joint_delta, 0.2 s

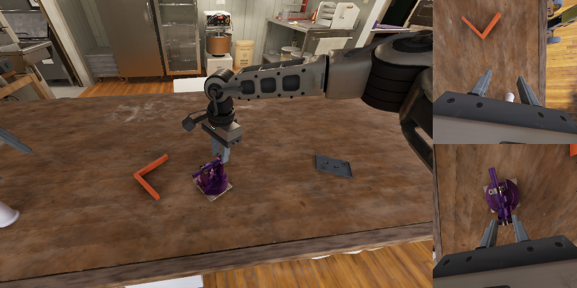R joints 101 19 -110 81 -77 75 -62, 494 -71 116, -1 0 -100, 86 51 -1, 31. L joints 124 79 -112 105 -72 87 -84, 408 356 234, 13 -23 -96, -93 32 -20, 55. Torso joints 354. Base. Camera 124 -11 476, 75 -10 -65, -13 -99 0

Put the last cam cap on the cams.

R500500500500500500500469 L531487469409477560482501 B500500500
